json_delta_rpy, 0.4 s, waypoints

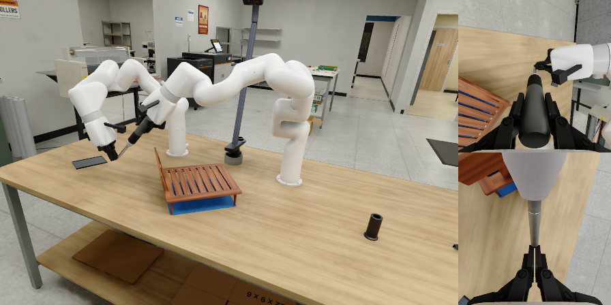R 561 -296 183, -11 39 -92, 97 26 0, 2. L 523 -152 324, 18 -61 -77, -5 -79 61, 31. Camera 1315 540 646, -85 -37 -38, -42 91 5

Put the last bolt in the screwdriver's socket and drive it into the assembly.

{"right": {"position": {"x": -0.4, "y": 1.3, "z": 2.5}, "rotation": {"roll": -2.4, "pitch": -0.7, "yaw": -0.1}, "grip": 0.00}, "left": {"position": {"x": 1.7, "y": -0.4, "z": 0.4}, "rotation": {"roll": 4.1, "pitch": -10.9, "yaw": -13.9}, "grip": 0.00}}
